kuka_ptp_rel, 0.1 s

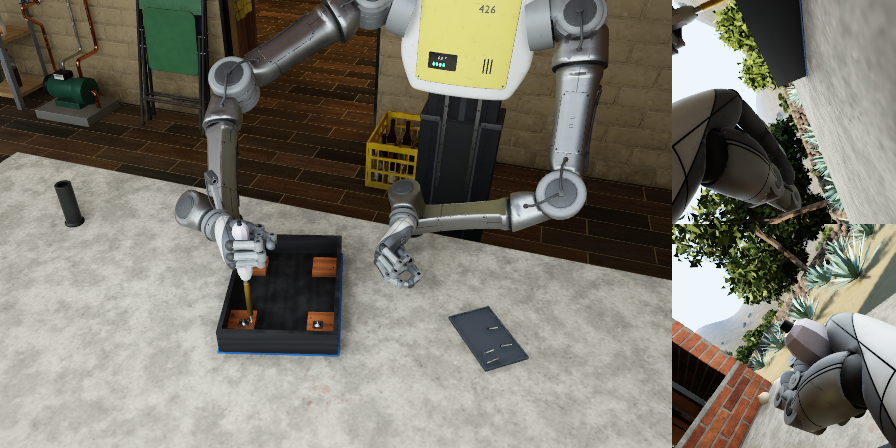R joints 48 53 -77 65 29 50 131, 725 -219 230, -14 99 5, 99 14 3, 0, tips 23 66 114, 22 45 69, 6 43 69, -11 40 64. L joints 38 13 -86 85 -42 -92 28, 587 2 76, 67 69 -26, -73 68 -7, 0, tips 19 -47 122, 20 -55 123, 7 -48 70, -11 -45 62. Torso joints 755. Base. Camera 1455 127 863, -77 -25 -59, -32 95 0

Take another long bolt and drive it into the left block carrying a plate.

R: PTP_REL {A1 0.02, A2 -0.03, A3 -0.03, A4 -0.08, A5 0.00, A6 0.05, A7 0.03}
